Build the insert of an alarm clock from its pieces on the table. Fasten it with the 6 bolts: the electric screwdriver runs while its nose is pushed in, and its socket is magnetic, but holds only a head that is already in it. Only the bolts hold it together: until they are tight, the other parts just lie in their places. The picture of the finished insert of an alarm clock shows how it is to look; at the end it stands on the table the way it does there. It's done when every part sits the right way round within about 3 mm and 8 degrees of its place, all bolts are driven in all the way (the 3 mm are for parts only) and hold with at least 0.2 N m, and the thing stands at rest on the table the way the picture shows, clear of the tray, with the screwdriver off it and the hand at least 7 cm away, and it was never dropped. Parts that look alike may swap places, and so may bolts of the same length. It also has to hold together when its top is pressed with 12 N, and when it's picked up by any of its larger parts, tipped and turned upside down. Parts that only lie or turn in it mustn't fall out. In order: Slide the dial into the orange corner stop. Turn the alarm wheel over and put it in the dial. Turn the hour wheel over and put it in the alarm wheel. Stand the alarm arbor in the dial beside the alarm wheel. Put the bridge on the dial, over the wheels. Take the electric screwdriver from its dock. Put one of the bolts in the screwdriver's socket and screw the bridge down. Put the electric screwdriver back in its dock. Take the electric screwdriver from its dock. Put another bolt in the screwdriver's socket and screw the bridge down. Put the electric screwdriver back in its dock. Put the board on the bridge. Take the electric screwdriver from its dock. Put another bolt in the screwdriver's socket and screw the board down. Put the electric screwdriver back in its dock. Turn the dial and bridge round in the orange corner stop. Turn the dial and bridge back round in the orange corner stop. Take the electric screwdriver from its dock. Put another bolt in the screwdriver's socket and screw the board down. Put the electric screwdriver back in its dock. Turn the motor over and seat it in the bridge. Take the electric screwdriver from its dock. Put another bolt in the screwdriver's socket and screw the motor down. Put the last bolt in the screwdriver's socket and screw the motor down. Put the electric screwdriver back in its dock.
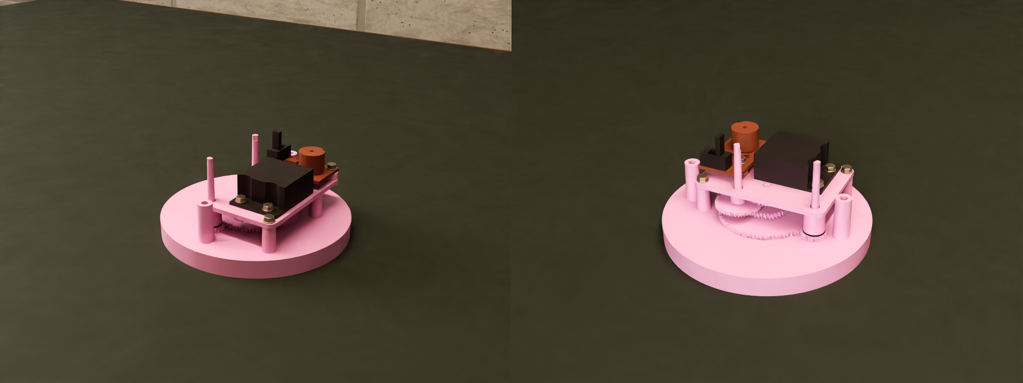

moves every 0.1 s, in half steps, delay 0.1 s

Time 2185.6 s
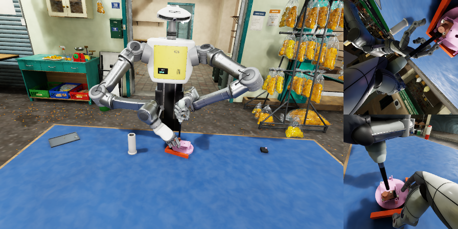C526 R507644469528585544568515428043t512511631i516592633m506547580r489543571e399596511 L522602461536510407593486534000t519449633i517435634m507459577r490464571e604558493

L508506499499486502500t500497499
L503504500t500497499
L499500502t500497499
L498498503502500501500t500497499
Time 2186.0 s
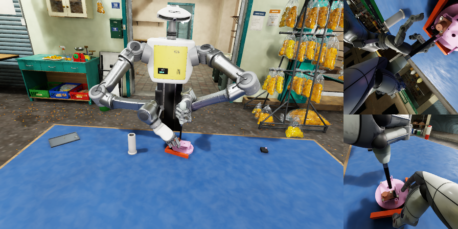C526 R507644469528585544568515428043t512511631i516592633m506547580r489543571e399596511 L525604459546510412589487545000t519449633i517435634m507459577r490464571e602563493

Lt500497499
L499498502t500497499
Lt500497499
Lt500497499
Lt500497499
